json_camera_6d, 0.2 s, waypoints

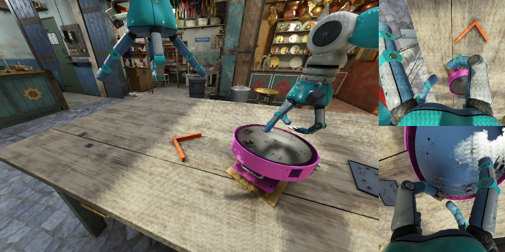R 291 7 353, -1 88 47, -15 -47 87, 29, tips 0 -22 111, 83 0 118, 0 21 110, -81 0 119. L -63 -91 255, 0 88 48, -32 -45 83, 29, tips 0 21 111, 96 0 109, 0 -21 111, -96 0 109. Base. Head 26 28. Camera 321, 0 -88 -48
{"right": {"position": [0.291, 0.007, 0.353], "rotation": [-0.989, 0.059, -0.137, -0.149, -0.467, 0.872], "gripper": 0.029, "thumb": [0.000, -0.022, 0.111], "index": [0.083, 0.000, 0.118], "middle": [0.000, 0.021, 0.110], "ring": [-0.081, 0.000, 0.119]}, "left": {"position": [-0.063, -0.091, 0.255], "rotation": [-0.947, 0.150, -0.285, -0.322, -0.452, 0.832], "gripper": 0.029, "thumb": [0.000, 0.021, 0.111], "index": [0.096, 0.000, 0.109], "middle": [0.000, -0.021, 0.111], "ring": [-0.096, 0.000, 0.109]}, "base": [0.000, 0.000, 0.000], "head": [0.462, 0.497]}

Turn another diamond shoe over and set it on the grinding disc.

{"right": {"position": [0.283, 0.016, 0.351], "rotation": [-0.991, 0.065, -0.119, -0.135, -0.493, 0.859], "gripper": 0.029, "thumb": [0.000, -0.022, 0.111], "index": [0.083, 0.000, 0.118], "middle": [0.000, 0.020, 0.109], "ring": [-0.081, 0.000, 0.119]}, "left": {"position": [-0.063, -0.091, 0.255], "rotation": [-0.947, 0.150, -0.285, -0.322, -0.452, 0.832], "gripper": 0.029, "thumb": [0.000, 0.021, 0.111], "index": [0.096, 0.000, 0.108], "middle": [0.000, -0.021, 0.111], "ring": [-0.096, 0.000, 0.108]}, "base": [0.000, 0.000, 0.000], "head": [0.463, 0.497]}
